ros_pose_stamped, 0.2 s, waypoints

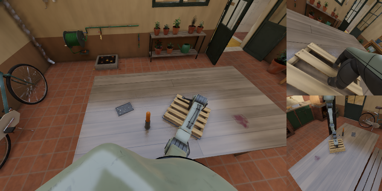R 739 201 66, -1 4 -100, 97 23 0, 24, tips 20 26 149, 20 86 150, 8 52 89, -13 49 80. Base. Head 50 50. Camera 80 59 845, 41 49 -77, 76 -64 0
pose: {position: {x: 0.7392, y: 0.2008, z: 0.0661}, orientation: {x: -0.620, y: -0.784, z: -0.013, w: 0.016}}
gripper: {position: 0.0237}
thumb: {thumb_x: 0.0196, thumb_y: 0.0263, thumb_z: 0.1486}
index: {index_x: 0.0200, index_y: 0.0861, index_z: 0.1500}
middle: {middle_x: 0.0077, middle_y: 0.0522, middle_z: 0.0889}
ring: {ring_x: -0.0134, ring_y: 0.0486, ring_z: 0.0796}
base: {forward: 0.0000, left: 0.0000, turn_left: 0.000}
head: {pan: 0.871, tilt: 0.872}

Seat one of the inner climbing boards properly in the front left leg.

pose: {position: {x: 0.7261, y: 0.1976, z: 0.0779}, orientation: {x: -0.620, y: -0.784, z: -0.013, w: 0.017}}
gripper: {position: 0.0234}
thumb: {thumb_x: 0.0193, thumb_y: 0.0260, thumb_z: 0.1486}
index: {index_x: 0.0198, index_y: 0.0857, index_z: 0.1500}
middle: {middle_x: 0.0075, middle_y: 0.0520, middle_z: 0.0886}
ring: {ring_x: -0.0134, ring_y: 0.0486, ring_z: 0.0792}
head: {pan: 0.868, tilt: 0.873}
